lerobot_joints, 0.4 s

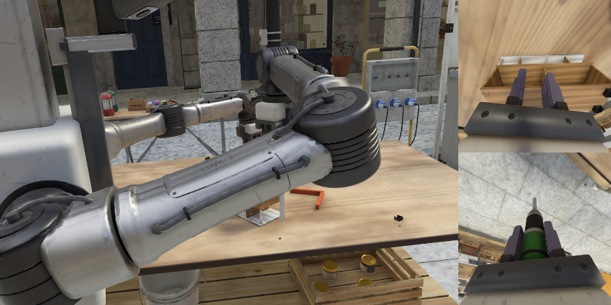R joints 105 9 -83 90 105 -100 -34, 468 52 384, 0 -1 -100, 88 47 0, 33. L joints 85 51 -80 35 84 -87 -6, 613 631 203, 7 1 -100, 19 -98 0, 29. Torso joints 296. Base. Camera 144 -662 629, 27 91 -30, 95 -30 -6
{"right_j1.pos": 105.0, "right_j2.pos": 8.8, "right_j3.pos": -82.7, "right_j4.pos": 90.0, "right_j5.pos": 105.2, "right_j6.pos": -99.7, "right_j7.pos": -34.5, "right_grip.pos": 35, "left_j1.pos": 84.7, "left_j2.pos": 51.4, "left_j3.pos": -79.9, "left_j4.pos": 35.1, "left_j5.pos": 83.7, "left_j6.pos": -86.7, "left_j7.pos": -5.8, "left_grip.pos": 31, "t1.pos": 296.4, "forward.pos": 0.0, "left.pos": 0.0, "turn_left.pos": 0.0}

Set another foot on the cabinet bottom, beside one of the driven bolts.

{"right_j1.pos": 105.1, "right_j2.pos": 8.7, "right_j3.pos": -82.6, "right_j4.pos": 89.9, "right_j5.pos": 105.2, "right_j6.pos": -99.8, "right_j7.pos": -34.6, "right_grip.pos": 1, "left_j1.pos": 84.7, "left_j2.pos": 51.4, "left_j3.pos": -79.9, "left_j4.pos": 35.0, "left_j5.pos": 83.7, "left_j6.pos": -86.7, "left_j7.pos": -5.8, "left_grip.pos": 31, "t1.pos": 296.5, "forward.pos": 16.4, "left.pos": 72.8, "turn_left.pos": -12.2}
